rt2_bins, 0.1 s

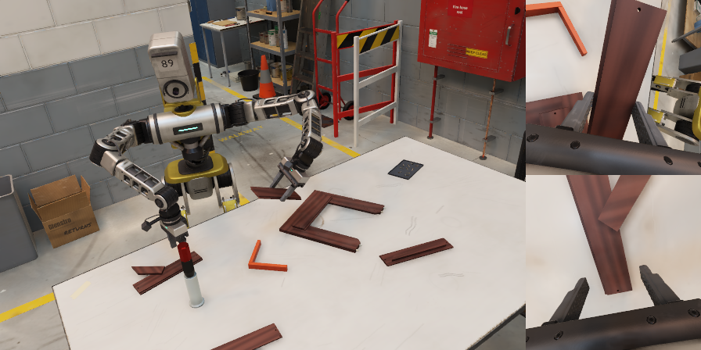R 536 -109 64, 1 0 -100, -90 -44 -1, 76. L 450 273 156, -12 -61 -78, -87 -31 38, 57. Base. Camera 1775 7 982, -86 14 -49, 22 97 -11

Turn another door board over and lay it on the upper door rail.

0 129 127 127 128 128 128 79 128 147 123 146 131 135 147 128 128 128
